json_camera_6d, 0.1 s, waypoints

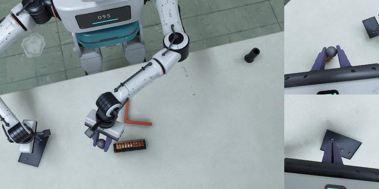R -478 206 1230, -13 26 96, -4 96 -27, 3. L -156 194 1034, -20 63 75, -90 -42 12, 35. Base. Camera 1278, 1 -28 -96
{"right": {"position": [-0.478, 0.206, 1.230], "rotation": [0.991, 0.071, 0.115, -0.038, 0.963, -0.265], "gripper": 0.003}, "left": {"position": [-0.156, 0.194, 1.034], "rotation": [-0.393, 0.648, -0.653, -0.897, -0.425, 0.119], "gripper": 0.035}, "base": [0.000, 0.000, 0.000]}

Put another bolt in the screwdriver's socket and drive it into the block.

{"right": {"position": [-0.428, 0.213, 1.217], "rotation": [0.996, -0.029, -0.088, 0.012, 0.982, -0.186], "gripper": 0.000}, "left": {"position": [-0.156, 0.193, 1.032], "rotation": [-0.391, 0.650, -0.652, -0.897, -0.427, 0.112], "gripper": 0.026}, "base": [0.000, 0.000, 0.000]}
